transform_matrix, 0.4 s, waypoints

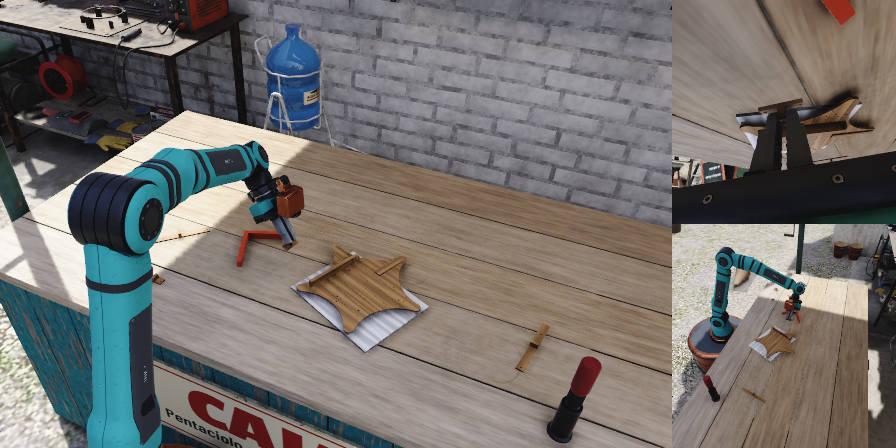R 705 -10 831, -14 -56 -82, 98 -22 -1, 7. Base. Camera -267 -566 1732, 73 32 -61, 41 -91 2
matrix: 0.175 0.975 -0.136 0.705 0.796 -0.222 -0.563 -0.010 -0.579 -0.010 -0.815 0.831; gripper: 0.007
base: 0.000 0.000 0.000

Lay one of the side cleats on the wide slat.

matrix: 0.242 0.928 -0.282 0.745 0.608 -0.371 -0.702 -0.110 -0.756 -0.002 -0.654 0.822; gripper: 0.000
